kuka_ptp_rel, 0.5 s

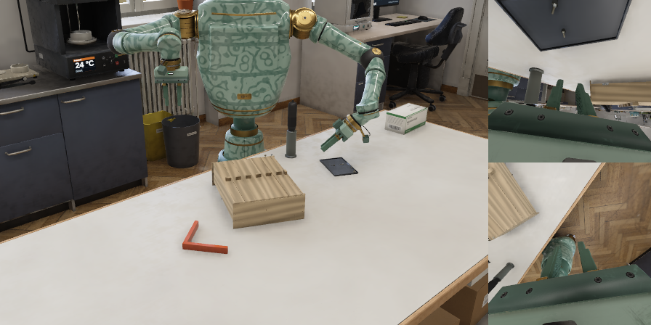R joints 87 50 -76 103 128 -122 -85, 472 -251 292, 0 0 -100, 0 -100 0, 32. L joints 40 64 -62 85 140 -71 92, 399 301 88, -3 -71 -70, 98 -17 13, 25. Torso joints 370. Base. Camera 2195 -17 834, -91 1 -41, 1 100 0

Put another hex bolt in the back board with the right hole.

R: PTP_REL {A1 0.26, A2 0.06, A3 -0.03, A4 0.14, A5 0.26, A6 -0.14, A7 0.19}
L: PTP_REL {A1 -10.80, A2 -6.88, A3 11.60, A4 -20.63, A5 14.86, A6 -13.61, A7 -3.92}
SET_torso({t1 -1.3})
